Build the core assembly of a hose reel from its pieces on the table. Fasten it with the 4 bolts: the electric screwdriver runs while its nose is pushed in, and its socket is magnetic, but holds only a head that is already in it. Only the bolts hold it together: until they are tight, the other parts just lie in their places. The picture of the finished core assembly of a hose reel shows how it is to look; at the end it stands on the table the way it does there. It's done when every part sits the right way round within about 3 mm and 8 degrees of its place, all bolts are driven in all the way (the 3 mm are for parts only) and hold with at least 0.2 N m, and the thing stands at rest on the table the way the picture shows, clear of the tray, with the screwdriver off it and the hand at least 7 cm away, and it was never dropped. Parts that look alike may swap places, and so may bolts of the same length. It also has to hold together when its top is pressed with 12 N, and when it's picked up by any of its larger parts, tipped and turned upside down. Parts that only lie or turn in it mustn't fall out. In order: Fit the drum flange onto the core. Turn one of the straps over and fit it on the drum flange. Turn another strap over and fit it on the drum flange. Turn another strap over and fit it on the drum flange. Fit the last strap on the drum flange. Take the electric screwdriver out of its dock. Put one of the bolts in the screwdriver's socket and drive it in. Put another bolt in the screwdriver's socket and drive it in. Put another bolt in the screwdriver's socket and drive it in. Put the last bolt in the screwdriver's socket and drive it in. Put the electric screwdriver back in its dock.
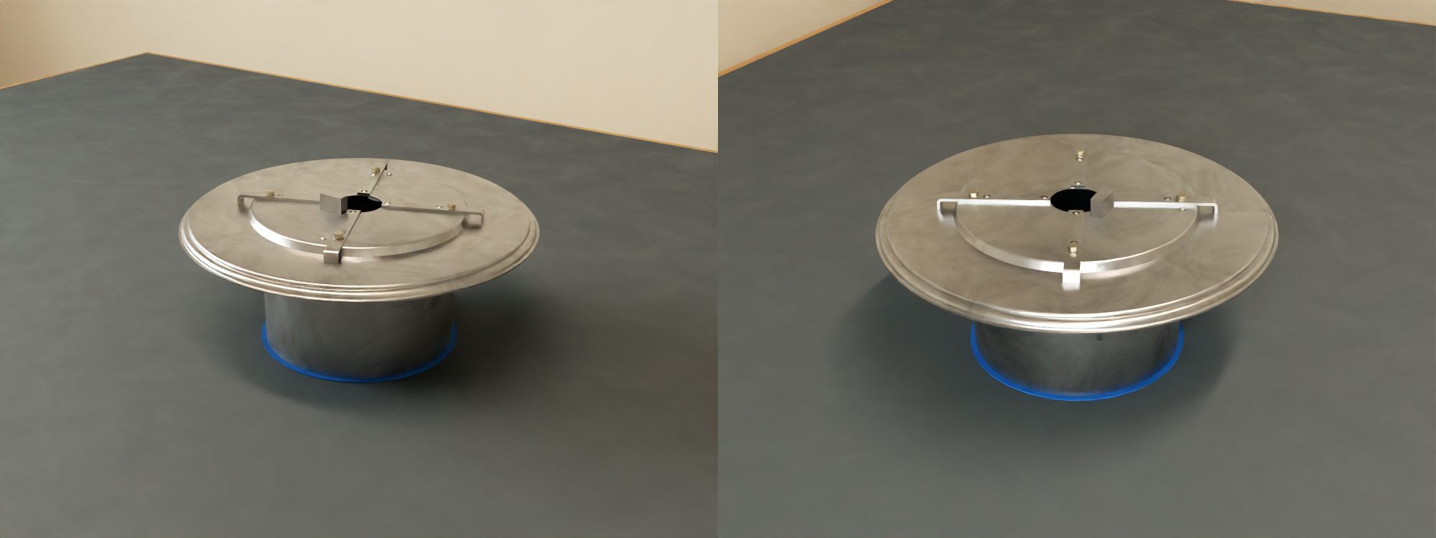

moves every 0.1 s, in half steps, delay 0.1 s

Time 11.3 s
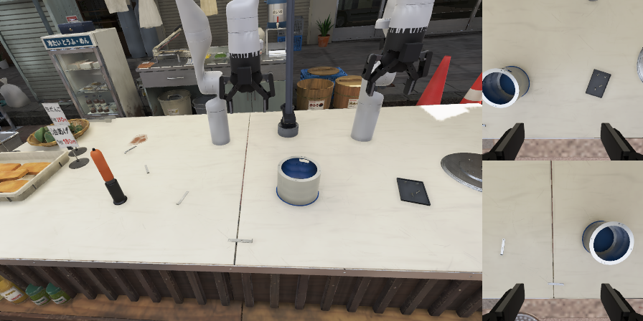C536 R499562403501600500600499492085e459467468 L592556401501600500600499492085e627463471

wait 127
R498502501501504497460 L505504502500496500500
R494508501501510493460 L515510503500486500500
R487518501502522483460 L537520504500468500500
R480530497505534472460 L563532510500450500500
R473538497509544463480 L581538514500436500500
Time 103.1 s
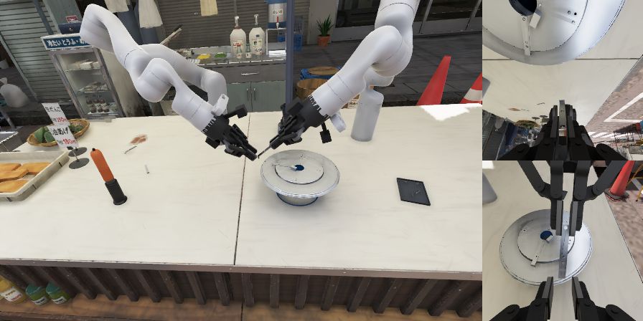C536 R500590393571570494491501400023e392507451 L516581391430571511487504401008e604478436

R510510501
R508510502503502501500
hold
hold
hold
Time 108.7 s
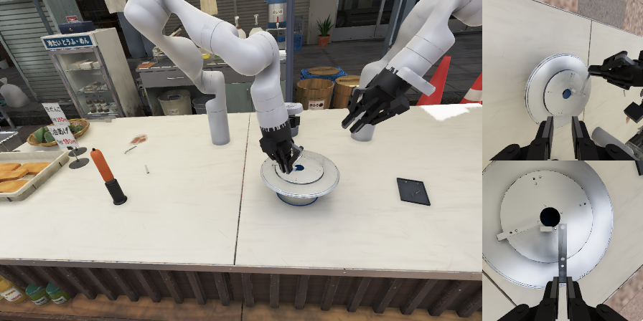C536 R525598383522598500575483437008e443498422 L568572391447584507416446511023e655475443

R526516490495462524500 L545512507468556495500
R518520495498472517500 L547512506468556495500e539514503
R510524497499478514500 L548510503468556495500
R505524497499484510500 L549510505469558494500
R503522498500492504500 L549510505471558493500
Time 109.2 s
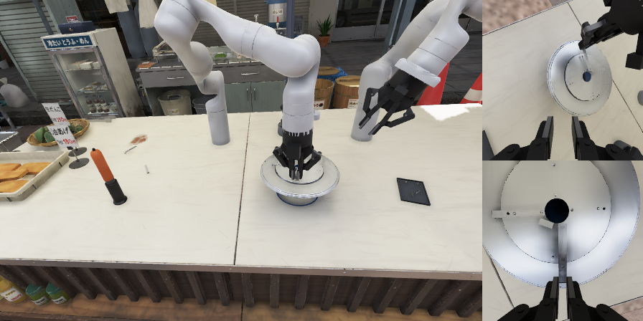C536 R530603380503600501593497464008e461504414 L581575392453588505435462566023e668479443

R498522497 L548510503471558493500
R498518497 L547510506471560493500
R498514501 L547510506473560492500e541524500
R498508501 L545510507474558491500
R498506501 L539508503478548494500e524514505
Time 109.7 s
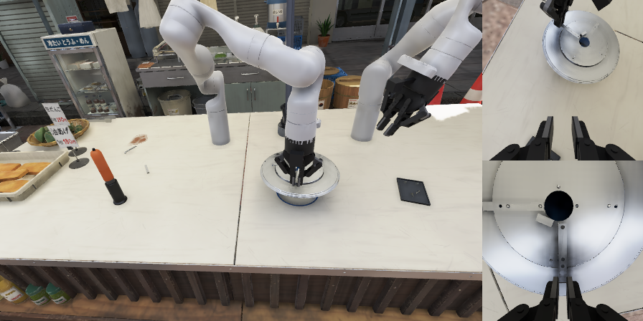C536 R531608380501600501594499467008e463507412 L594578393461592504481488597023e678484444

L529506502485536494500
R500500500 L516504500494520497500
hold
L500500500500500500500
hold
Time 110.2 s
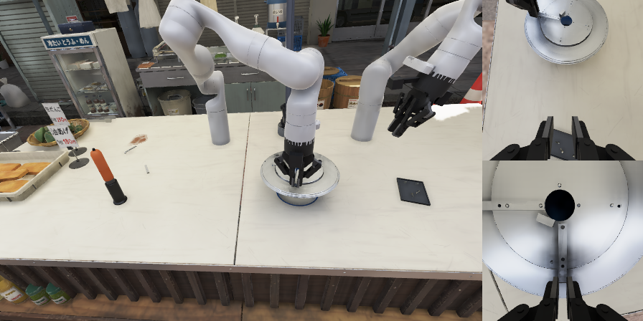C536 R530609380501600501594499467008e463507412 L601579393465594503508500600023e683487445

L500500500
hold
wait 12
R499502503498498501500
R496502505
R497502504497500499500
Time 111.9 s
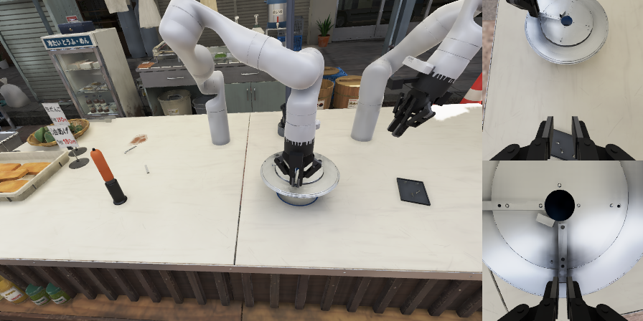C536 R530609380501600501595499467008e463507412 L601579393465594503508500600023e683487445

R498500501
R499502503
R500504500
R500504500
R500506500
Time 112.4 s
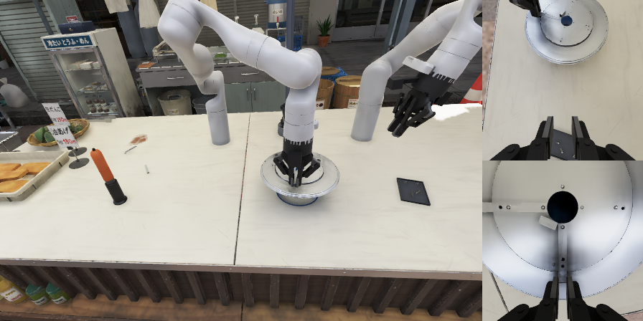C536 R530610381501600499595499467008e462506413 L601579393465594503508500600023e683487445

R500504500
R500504500
hold
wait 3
Re521478516
hold
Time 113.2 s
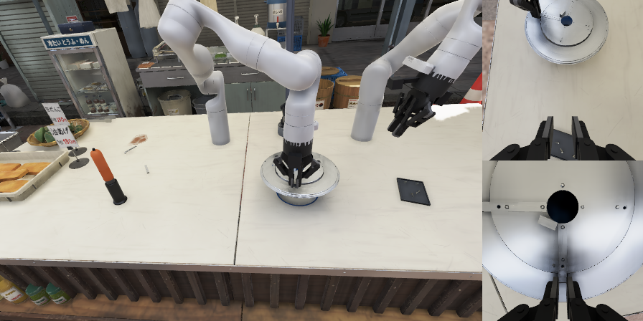C536 R530610381501600500595499467008e462506413 L601579393465594503508500600023e683487445

hold
hold
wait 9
R500502500500500500514
R500502500500500500508
hold
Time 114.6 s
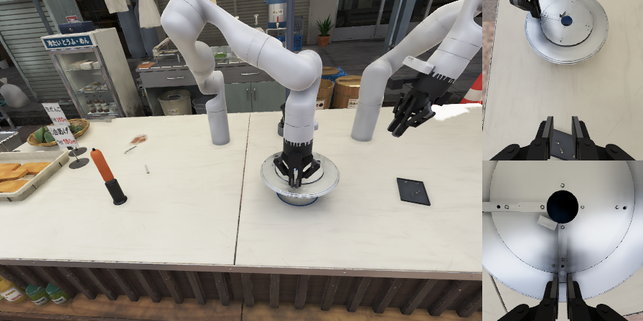C536 R530610381501600500595499467011e464503415 L601579393465594503508500600023e683487445

hold
hold
hold
hold
hold
hold
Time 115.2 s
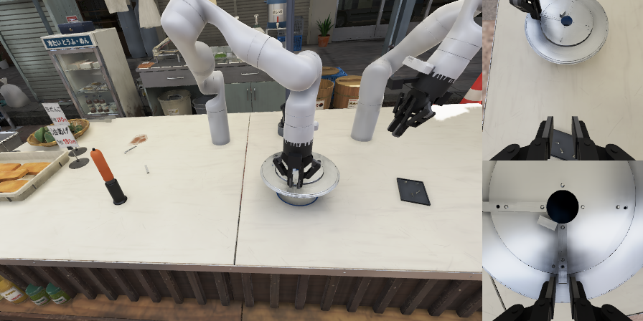C536 R530611381501600500595499467017e464503415 L601579393465594503508500600023e683487445

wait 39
R500498500
R500488500
R498474501500506500505
R492458502500520500500
R479456507501540502500e496458534
R459462516501562502500e503432563
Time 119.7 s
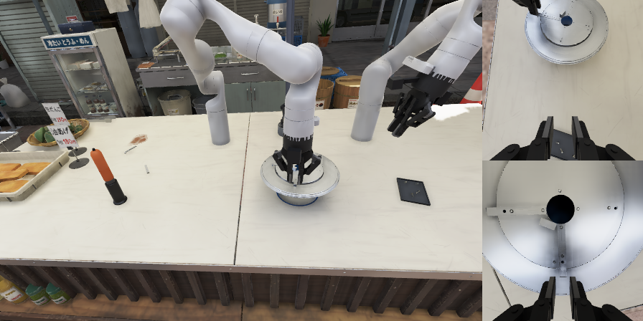C536 R529606381501600500592499462023e464501417 L601579393465594503508500600023e683487445

R443476525500576500500e512418583
R436486525500576500500e509426582
R434494526502572499500
R435500527502570499500
R437500531500570500500
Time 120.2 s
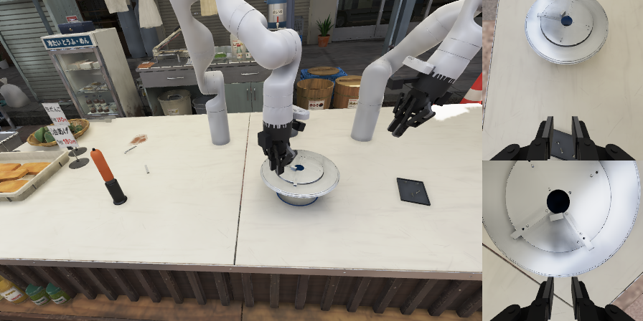C536 R516600387501600500551499414022e465484435 L601579393465594503508500600023e683487445

R440502532500570500500
R435504532500572500500
R430506530500576500500
R429506529500578500500
R425508531502580499500
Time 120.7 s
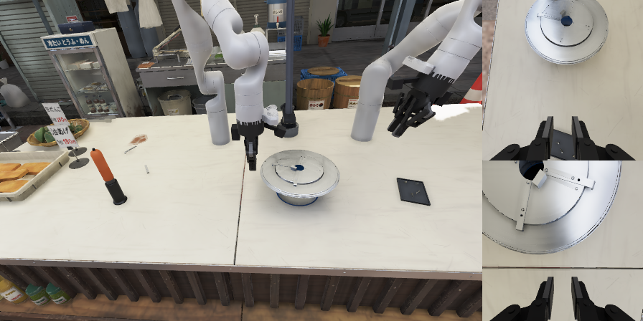C536 R499601395500600499486499401022e462475447 L601579393465594503508500600023e683487445

R420508534502582499500
R419512536500582500500
R421516535500584500500
R420518534500586500500
R416516531500588500500
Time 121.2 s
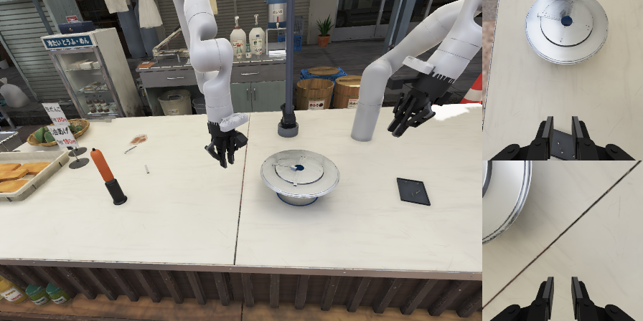C536 R478604403501600500421500439022e459470458 L601579393465594503508500600023e683487445

R419514532500590500500
R422512533501590502500
R420512534501590502500
R414514535500592500500
R410516537500594500500
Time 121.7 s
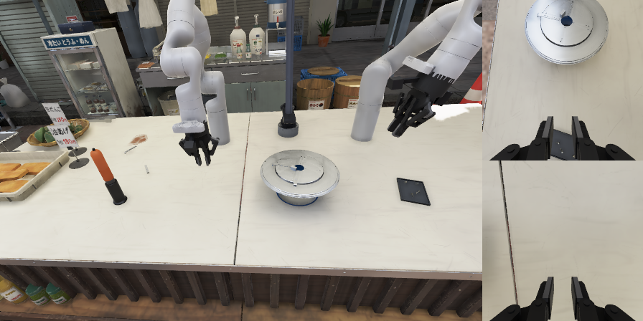C536 R456608411500600500402500518022e457468463 L601579393465594503508500600023e683487445

R413518537500594500500
R414518539503592501500
R414518539503592501500
R413518537501594502500
R411518538501594502500
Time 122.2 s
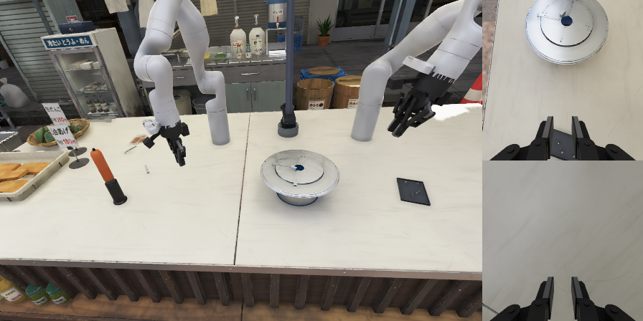C536 R432612422501600500451500587022e453469463 L601579393465594503508500600023e683487445

R414518539500594500500
R413516537500594500500
R415514536501594502500
R416512534501592502500
R418516535501588502500
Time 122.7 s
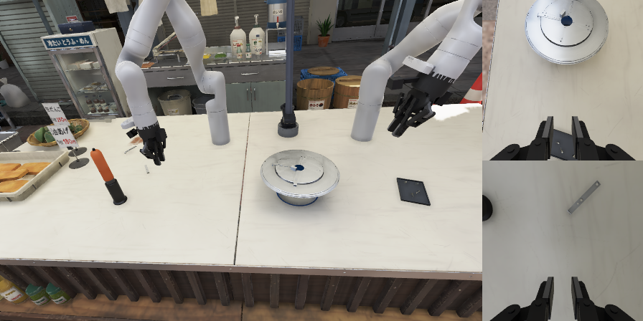C536 R409617432501600500536500593022e446472458 L601579393465594503508500600023e683487445

R423522534501584502500
R441532529500566500500
R460538518500542500500
R482536508500520500500
R494528501
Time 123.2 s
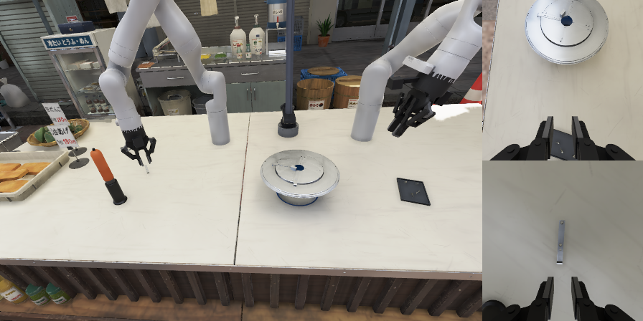C536 R392624441501600500586499551022e436479449 L601579393465594503508500600023e683487445

R500516500
hold
R500500500
hold
hold
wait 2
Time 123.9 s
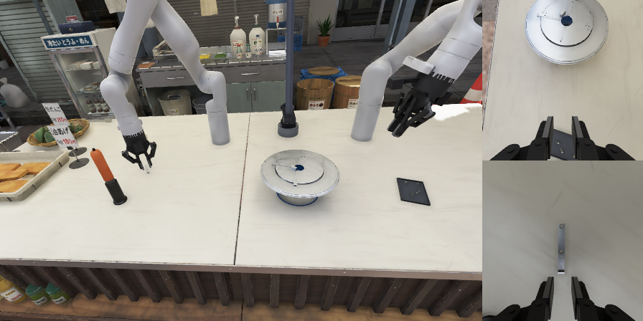C536 R391628441501600500587499549022e433481447 L601579393465594503508500600023e683487445

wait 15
R500502500
R497510499
R497522499500502500500
R497528499
R498528501501502502500
R498520501
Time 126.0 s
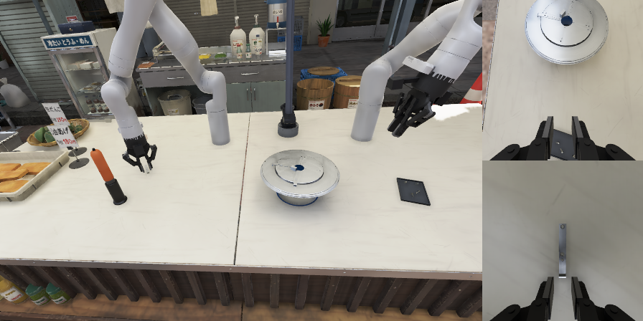C536 R391632441501600500588499548022e430483445 L601579393465594503508500600023e683487445

R502514499500500500500
hold
R499502498
R499500498500500500478
R500500500
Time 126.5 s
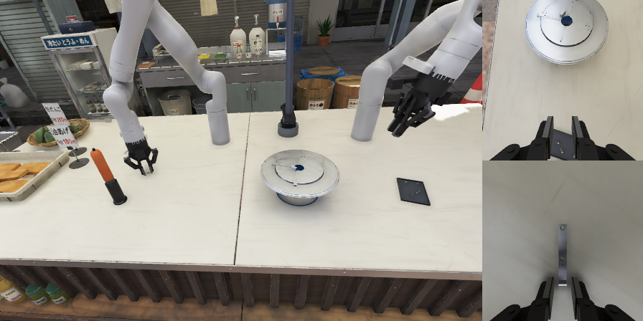C536 R391635441500600500588500548022e428485443 L601579393465594503508500600023e683487445

hold
hold
hold
hold
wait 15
R500494500 L495500498
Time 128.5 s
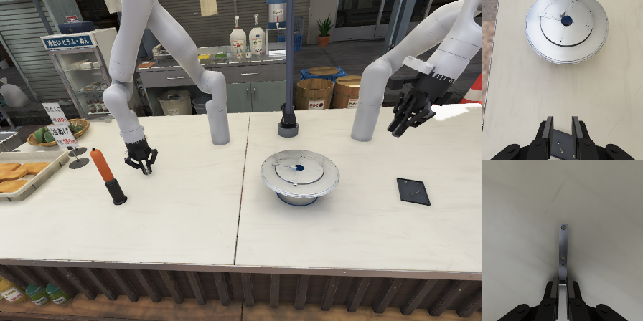C536 R391635441500600501588499548008e428485443 L601579393465594503508500600023e683487445

R500486500 L486498499501500502500
R505472497500494500500 L472494500500500504500
R513462495501486497500 L463492503499500507500
R533462486499466494500 L450492501500500509500
R556466477497444490500 L441492497501500511500
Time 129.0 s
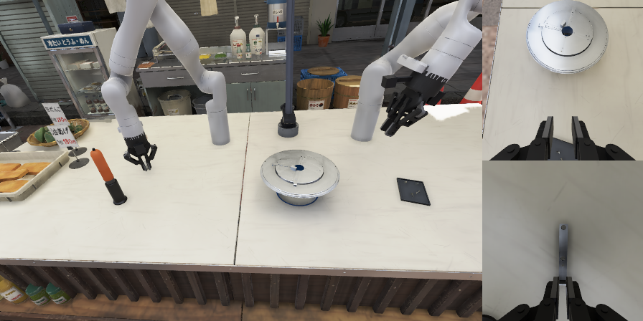C536 R393629440501600500584499554008e432482446 L594578394462592503508500600023e682487443

R571474471495428487500 L436492492501500511500
R576478468494422485500 L435492495501500511500
R576482468491420484500 L436492497500500512500
R575480469488422484500 L439494498500500512500
R572480473487426485500 L441494497501502511500
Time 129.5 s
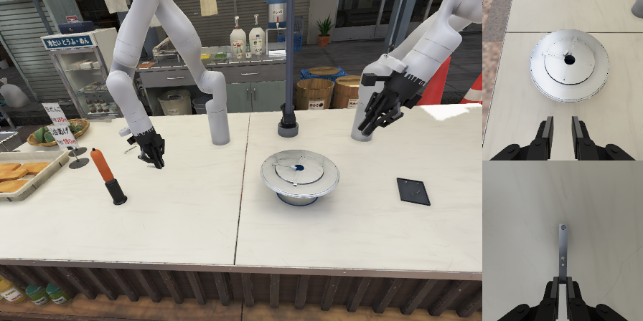C536 R412622431514599499530497595008e436476454 L577576392453588504508500600023e677488435

R569480472485428486500 L442492496501500511500
R568478473483430487500 L443492493500500512500
R565478473481432487500 L444492495501500511500
R564478471479434487500 L445492496500500509500
R565480473479434487500 L445490496500500509500
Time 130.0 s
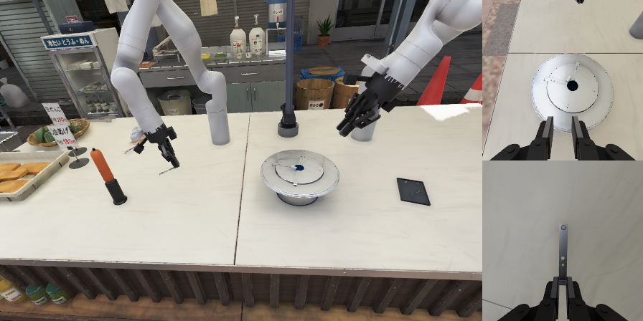C536 R430617423526597498465511593008e436473460 L562574391445584506509499600023e672491427

R564478471477434488500 L448490497499500510500
R562474472477434488500 L451490498501500511500
R562474472474436487500 L449490499501500511500
R562478472473438488500 L450490496500500509500
R561480470473440488500 L448490497500500509500
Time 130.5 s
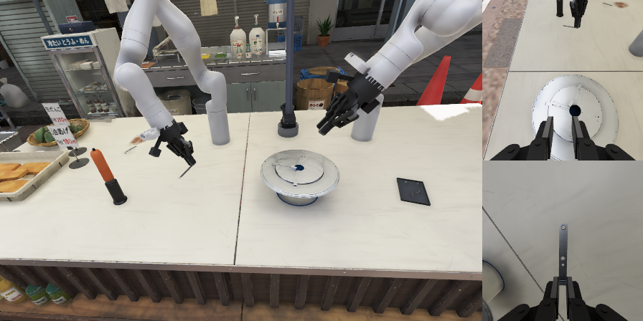C536 R447610416537593497421533552008e434473462 L548572391438579507509499600023e666493421

R560480473473440488500 L448490497500500509500
R561478475470440487500 L450492496500500509500
R561478475467442486500 L454494496500500509500
R561478475465442487500 L458498499500498509500e485516478
R560480473465444490500 L462502501499500507500
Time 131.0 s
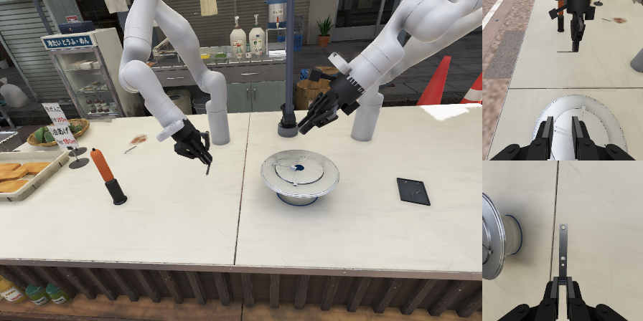C536 R464604408548587496413548492008e430474463 L535570390433574508510498600023e659495415

R559478471465444490500e469514494 L465504504498500505500
R559480474464444488500 L470508501500500504500
R561482477461446488500 L475512500
R562482476459446489500 L478514498
R565482473456444488500 L481514499
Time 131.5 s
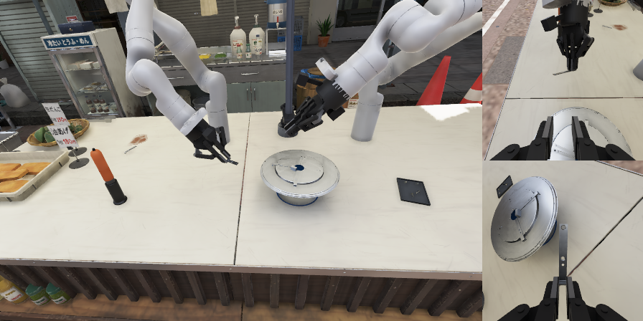C536 R481599402559581495437542435008e423478461 L526572390430571508510498599023e655498410

R567482469455444489500 L484516500
R568478471452444488500 L485514502
R566472470450446489500 L486514503
R552480478458458491500 L489512501
R537490484471472493500 L493510499
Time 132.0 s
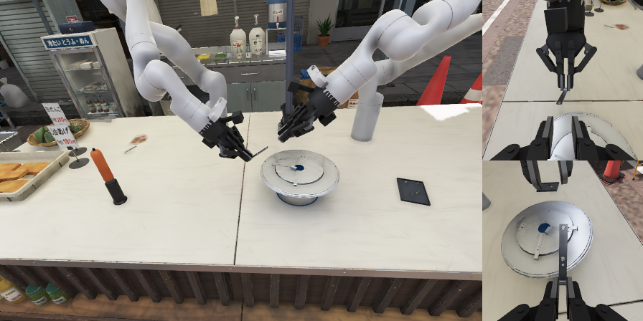C536 R498593394568573494482509402008e414486454 L522576390430571508510498599023e651499408

R518496492485486494500
R505498497
R498500501500500500500
L500500500
hold
hold
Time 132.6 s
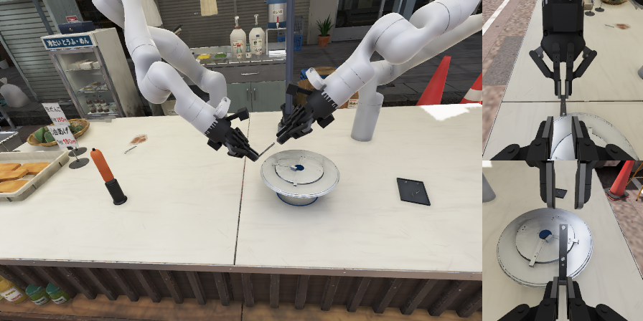C536 R501592393571570494492500400008e411490451 L521577390430571508510499600023e650500407

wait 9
L497504502
L492508502
L489514504
L486516503
L484518504
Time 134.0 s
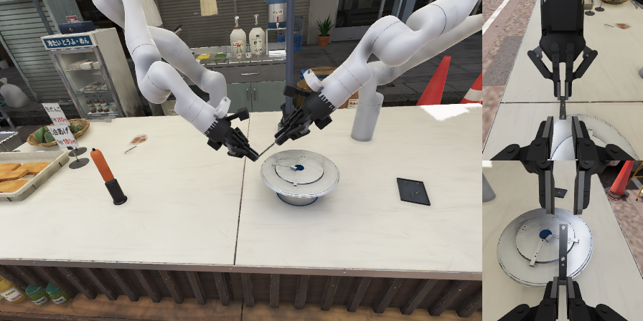C536 R501592393571571494492500400008e411489451 L520578391430571508510499600023e648500406

L484514504
L489512501
L491508500
hold
hold
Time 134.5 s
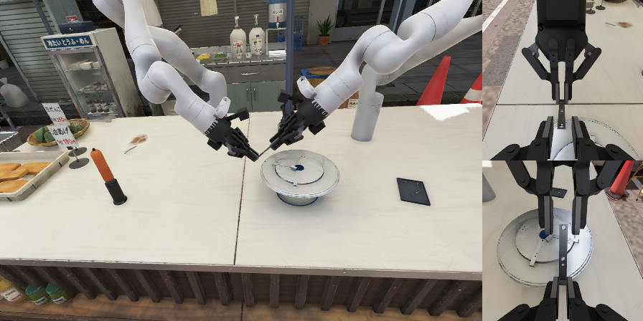C536 R501592393571571494492500400008e411489451 L516582392430571508510498600023e645501405

hold
L500500500498500501477
hold
hold
hold
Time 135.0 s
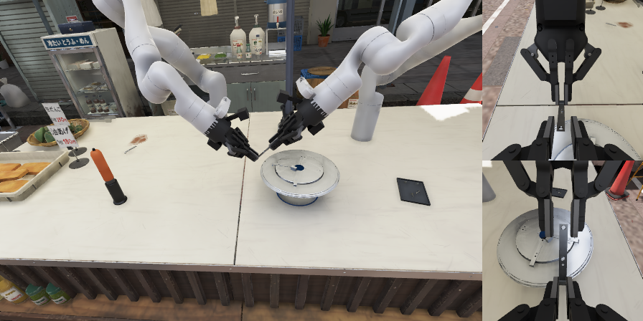C536 R501592393571571494492500400008e411489451 L516582392430571508510499600011e645501405

L500500500
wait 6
R500500500500500500515
R502500499500500500514
hold
hold
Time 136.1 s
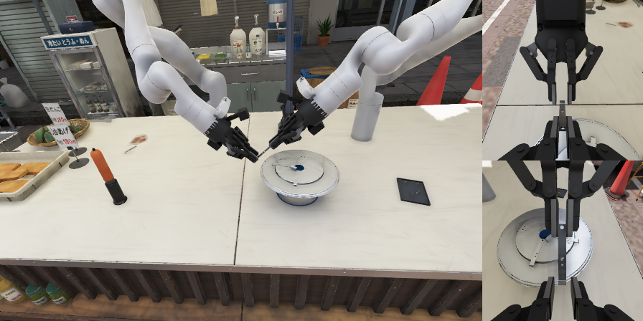C536 R501592393571571494492500400024e411489451 L516582392430571508510499600008e645501405

hold
R498498501
R494494501
R491492500 L500500500509492500500
R493492499 L500500500520482498500
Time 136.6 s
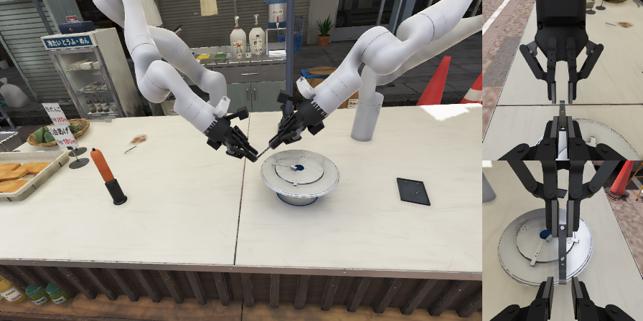C536 R501591393571571494492500400022e411489452 L516582392430571508509498600008e645501405

R496494500 L500500500533468497500
L501500502545454495500
L501500502553446496500
L500498500554444495500
L501500502556444494500
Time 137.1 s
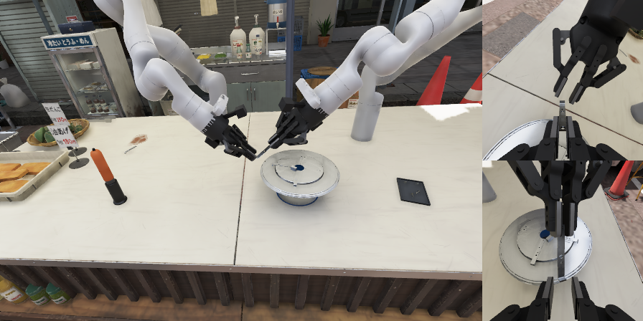C536 R500590393571571494492500400022e411488453 L516582392429570508472462588008e642497408

L500500500556444494500
L502500499553444493500
L500500500553446493500
L498500501553446496500
L499502498553446496500
